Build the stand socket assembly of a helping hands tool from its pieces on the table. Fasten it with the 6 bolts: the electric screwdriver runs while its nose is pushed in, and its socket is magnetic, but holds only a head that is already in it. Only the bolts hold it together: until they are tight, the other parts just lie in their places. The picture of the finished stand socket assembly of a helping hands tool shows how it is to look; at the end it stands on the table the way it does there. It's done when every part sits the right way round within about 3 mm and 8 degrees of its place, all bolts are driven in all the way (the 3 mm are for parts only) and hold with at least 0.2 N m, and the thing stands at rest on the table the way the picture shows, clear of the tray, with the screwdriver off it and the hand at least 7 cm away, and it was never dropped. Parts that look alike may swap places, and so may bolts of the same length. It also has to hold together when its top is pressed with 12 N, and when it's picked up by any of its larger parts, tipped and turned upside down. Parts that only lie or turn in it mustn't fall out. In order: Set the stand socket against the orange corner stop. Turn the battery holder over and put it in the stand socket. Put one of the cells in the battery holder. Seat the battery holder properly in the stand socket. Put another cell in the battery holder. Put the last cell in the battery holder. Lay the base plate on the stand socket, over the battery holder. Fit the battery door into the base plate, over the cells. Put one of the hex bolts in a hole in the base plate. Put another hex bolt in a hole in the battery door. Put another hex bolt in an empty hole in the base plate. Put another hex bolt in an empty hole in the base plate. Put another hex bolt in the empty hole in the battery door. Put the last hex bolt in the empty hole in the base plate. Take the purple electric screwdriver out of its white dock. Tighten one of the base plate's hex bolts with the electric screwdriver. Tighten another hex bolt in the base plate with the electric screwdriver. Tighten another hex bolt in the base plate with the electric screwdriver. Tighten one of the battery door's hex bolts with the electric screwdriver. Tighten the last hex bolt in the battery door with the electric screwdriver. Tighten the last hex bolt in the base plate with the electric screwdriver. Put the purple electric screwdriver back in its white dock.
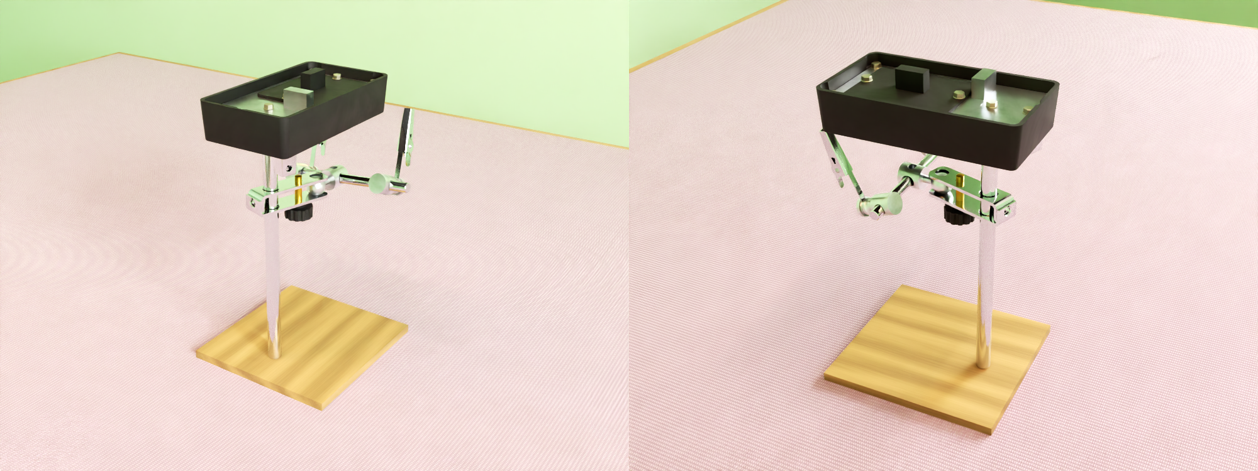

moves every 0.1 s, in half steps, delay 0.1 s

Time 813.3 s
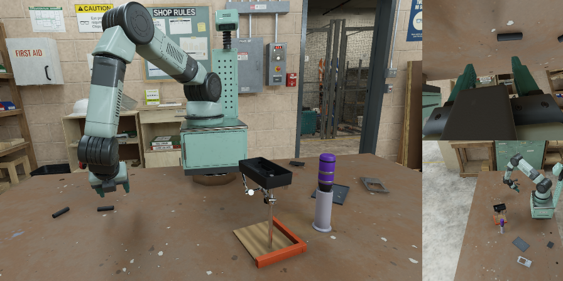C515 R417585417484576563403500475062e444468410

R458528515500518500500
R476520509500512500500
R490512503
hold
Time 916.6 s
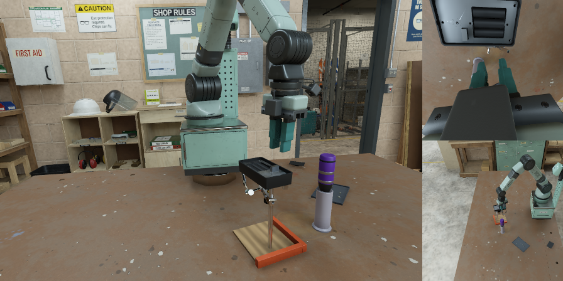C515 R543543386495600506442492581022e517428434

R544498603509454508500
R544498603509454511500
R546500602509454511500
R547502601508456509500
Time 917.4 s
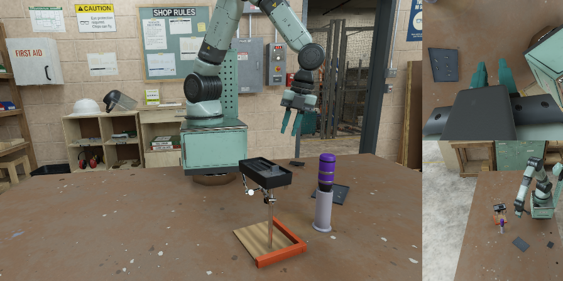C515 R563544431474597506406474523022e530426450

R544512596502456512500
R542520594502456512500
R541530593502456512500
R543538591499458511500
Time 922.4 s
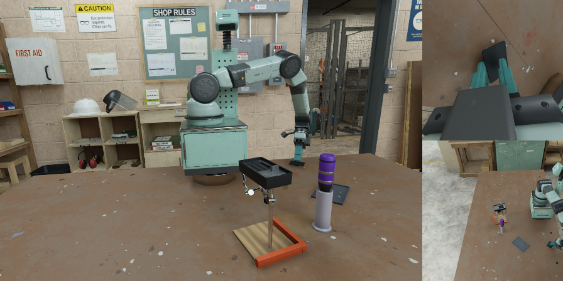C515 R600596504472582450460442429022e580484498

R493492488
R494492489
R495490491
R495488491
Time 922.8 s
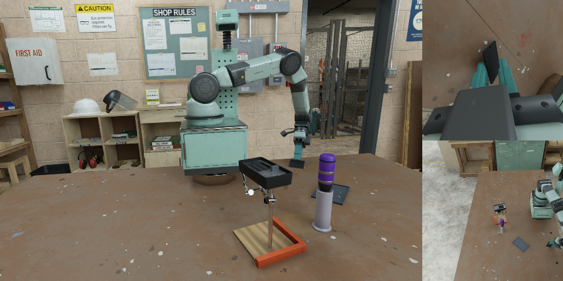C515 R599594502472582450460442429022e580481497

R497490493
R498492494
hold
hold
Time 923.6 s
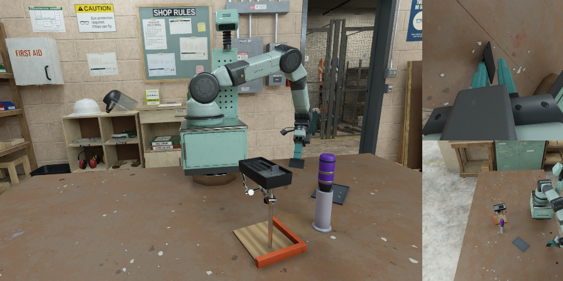C515 R599592500472582450460442429005e579479496

hold
hold
hold
hold
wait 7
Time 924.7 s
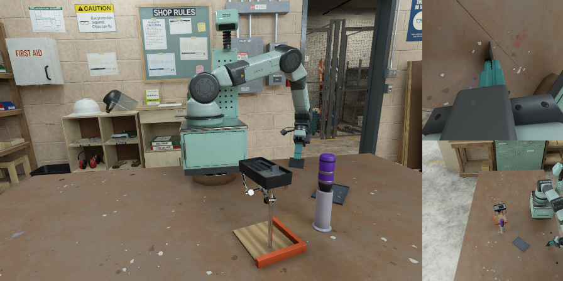C515 R599592500472582450460442429001e579479496

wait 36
R499498498502500499500
R498494494505500496500
R493492485512500493500
R490492475524500488500
R486490463535500482500
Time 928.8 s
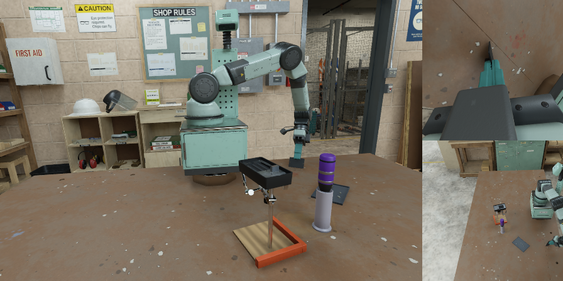C515 R598591498475586455458448425001e578473490

R481488451544500475500
R476490442551500472500
R473492432556502471500
R471494436557500469500
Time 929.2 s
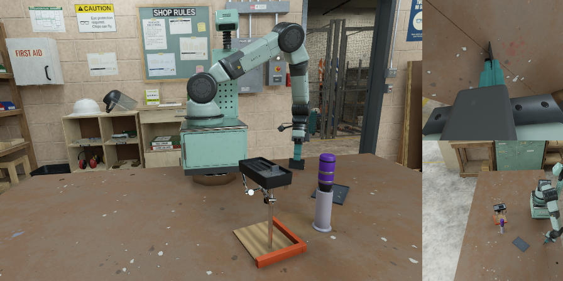C515 R594589487492599486452484414001e570457468

R474496442557500469500
R475502443556500471500
R478506443553500470500e444534335
R477510449550500473500e438550340
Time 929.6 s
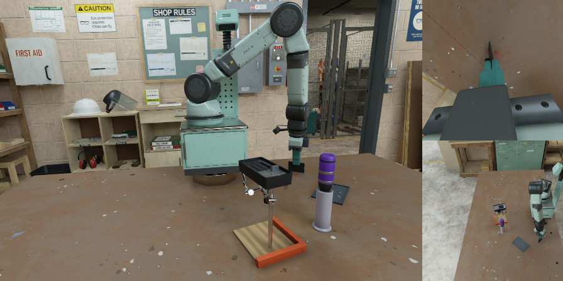C515 R588589474514596525453529416001e560456439

R477512455545500477500
R482512468532500482500
R487512474521500488500
R494510487512500493500
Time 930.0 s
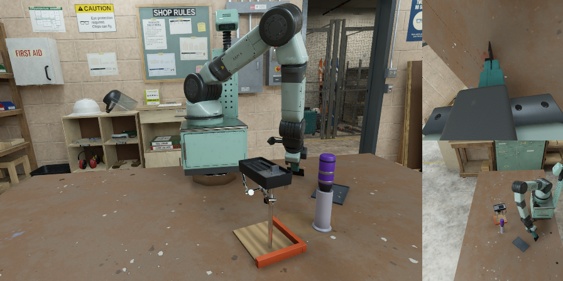C515 R584591467527583549460556428001e551465420

R498508494504500499529
R500504500500500500500
hold
hold
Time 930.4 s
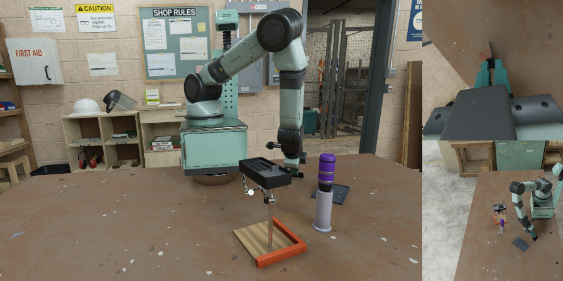C515 R583593465529579554462561431025e549468416

hold
R502504499
R500508497
R497512497
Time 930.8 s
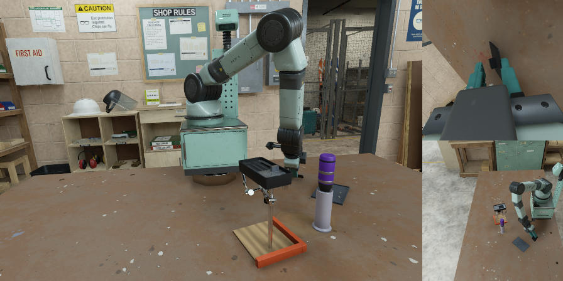C515 R584593465529579554461561431029e549469416

R496514495
R497514493495500504500
R495514491488500507500
R497510490480500511500
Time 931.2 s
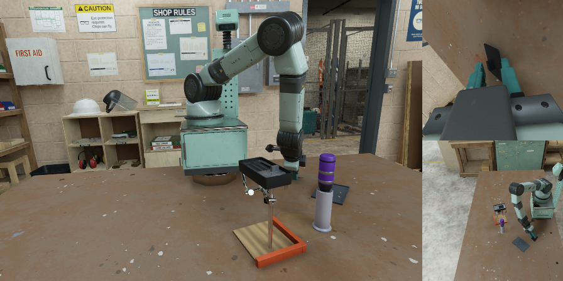C515 R583596464528581552460559430029e550470416

R494508489474500513500
R492504491476500512500
R492504493483500511500
R499502496489500506500
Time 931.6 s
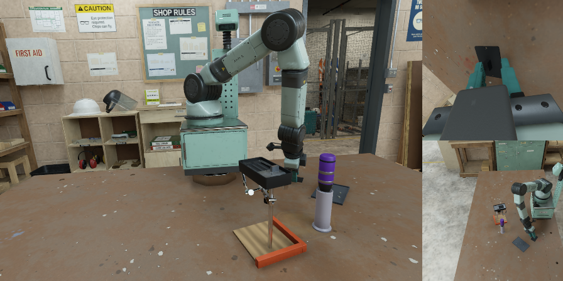C515 R581598462521590538456544421029e555466423

R502500499
hold
hold
hold
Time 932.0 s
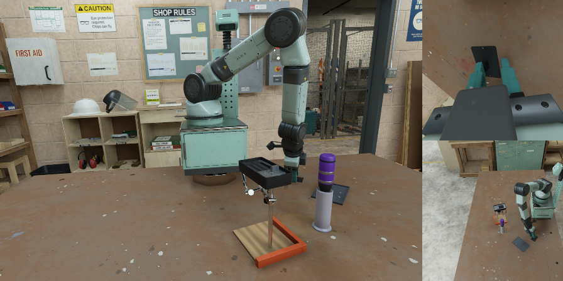C515 R581598461519592535455540420029e556465426

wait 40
R500496500
R500492500
R500486500497500503500
R500482503494500505492
R502480506486500508500
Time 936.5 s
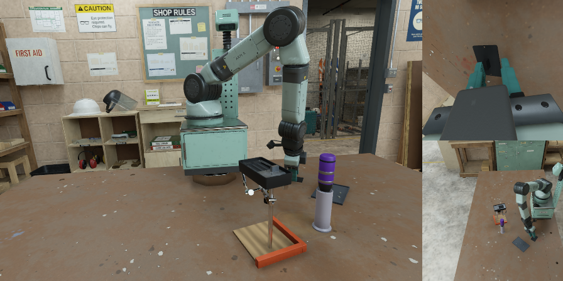C515 R581596461519592535455540420029e555464425

R503480507479500512500
R505484509471500515500
R506492511464500519500
R508498509465500518500
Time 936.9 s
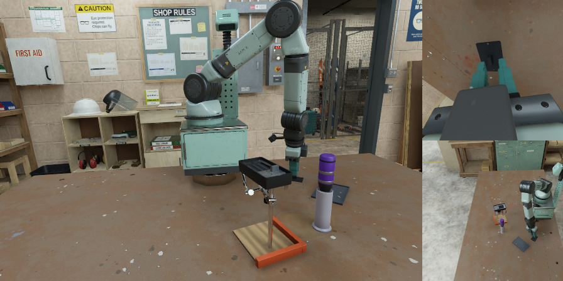C515 R582592463510598518452521415021e562454446

R506502508471500515500
R501506504482502512500
R501508504489500506500
hold
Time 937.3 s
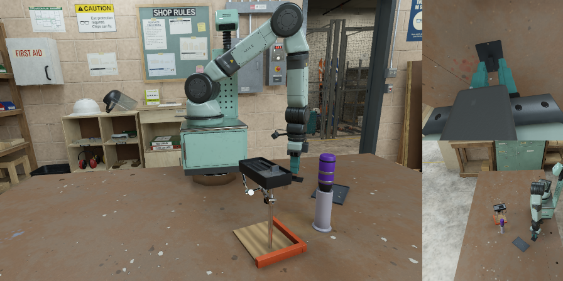C515 R583593464500600501451500413021e566454457

hold
hold
R500502500
hold
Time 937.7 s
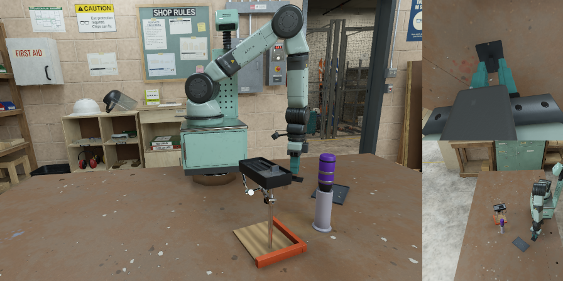C515 R583593465500600499451499413021e567455459

R500500500
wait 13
R501504502
R501510502
R501518502
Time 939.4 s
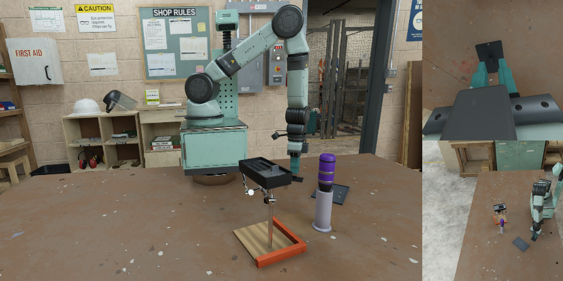C515 R583594465500600499451499413021e568455459

R501522502
R501522502
R501520502
R500514500
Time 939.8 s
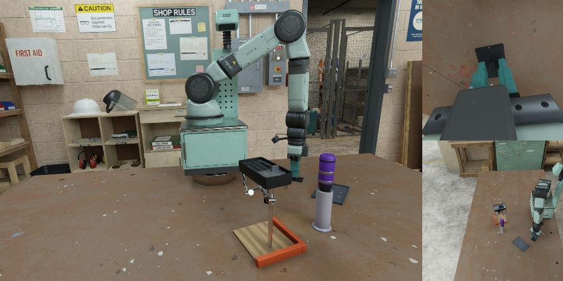C515 R583598465500600499451499413021e571459463

R500508500
hold
hold
hold
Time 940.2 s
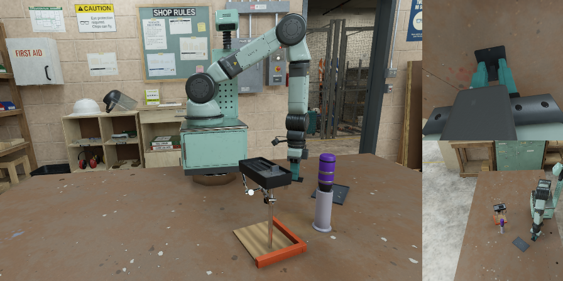C515 R583600465500600499451499413021e572460464

R500500500500500500478
hold
hold
hold
hold
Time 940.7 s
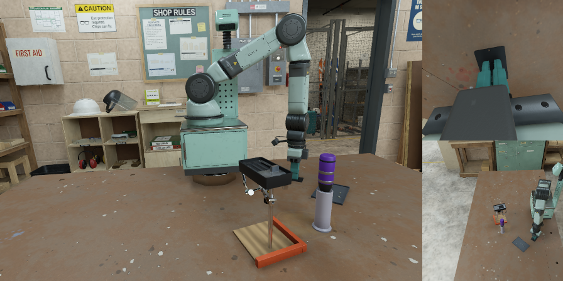C515 R583600465500600499451499413006e572460464

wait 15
R500496500
R500490500
R499478496
R494464489500502500500
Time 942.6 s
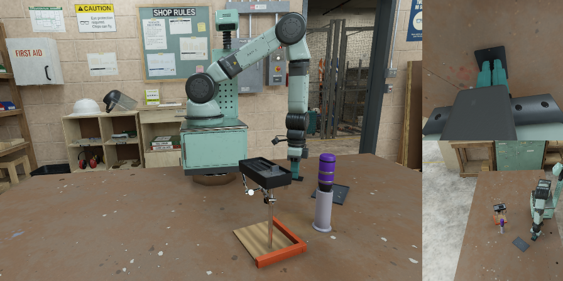C515 R583597465500600499451499413006e570458462

R487448480500504500500
R481432469500508500500
R473420460501510502500
R469414455501510502500
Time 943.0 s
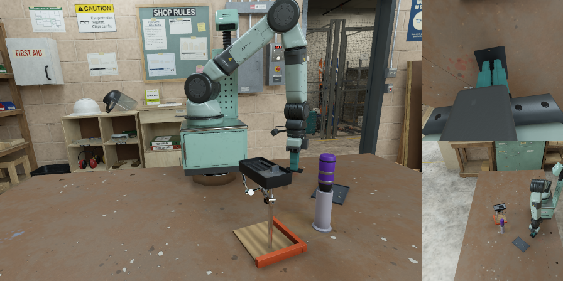C515 R579584459500600500447499415006e558447451

R464410449501512502500
R462414446500514500500e392442445
R462418440500514500500
R463420435500514500500
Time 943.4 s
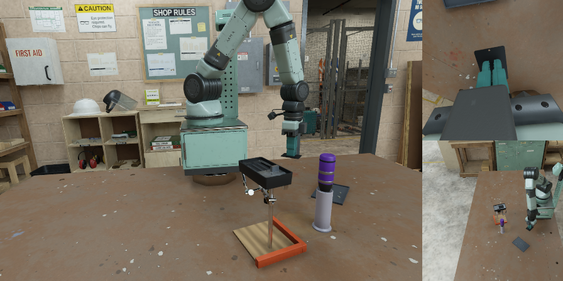C515 R572566448500600500439500420006e536434440

R462426430501516502500
R460432427501516502500
R457442427500516500500
R454450427500516500500
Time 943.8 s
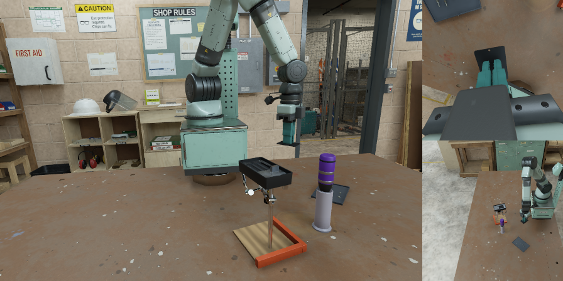C515 R563551433500600500431500428006e516426438

R449458420500518500500
R447466414500520500500
R447476412500520500500
R445482409498522501500
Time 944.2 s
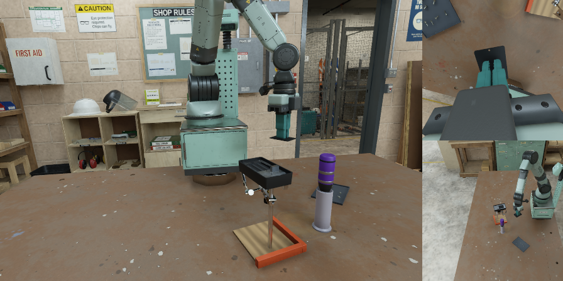C515 R553544416500600501422501438006e503424438

R443490407498522501500
R445496406500522500500
R444500404500522500500
R439500405498522501500e466520464
